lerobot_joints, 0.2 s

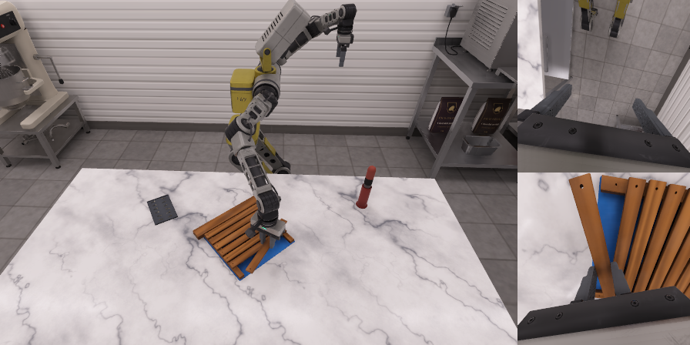R joints 57 110 -95 56 -58 68 55, 93 -754 69, 0 0 -100, -90 44 0, 26. L joints 125 22 -81 80 121 -115 68, 394 82 419, 0 0 -100, 0 100 0, 110. Torso joints 341. Base. Camera 125 -1433 987, -7 75 -65, 100 8 -1
{"right_j1.pos": 56.7, "right_j2.pos": 110.1, "right_j3.pos": -95.5, "right_j4.pos": 55.7, "right_j5.pos": -58.1, "right_j6.pos": 67.6, "right_j7.pos": 54.8, "right_grip.pos": 24, "left_j1.pos": 124.6, "left_j2.pos": 21.7, "left_j3.pos": -81.3, "left_j4.pos": 80.1, "left_j5.pos": 120.6, "left_j6.pos": -114.9, "left_j7.pos": 67.7, "left_grip.pos": 100, "t1.pos": 341.0, "forward.pos": 0.0, "left.pos": 0.0, "turn_left.pos": 0.0}

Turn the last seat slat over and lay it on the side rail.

{"right_j1.pos": 56.5, "right_j2.pos": 109.8, "right_j3.pos": -95.1, "right_j4.pos": 55.5, "right_j5.pos": -58.3, "right_j6.pos": 67.7, "right_j7.pos": 55.0, "right_grip.pos": 20, "left_j1.pos": 124.4, "left_j2.pos": 21.7, "left_j3.pos": -81.4, "left_j4.pos": 79.9, "left_j5.pos": 120.5, "left_j6.pos": -114.9, "left_j7.pos": 67.5, "left_grip.pos": 100, "t1.pos": 341.0, "forward.pos": -15.9, "left.pos": 0.0, "turn_left.pos": 0.0}
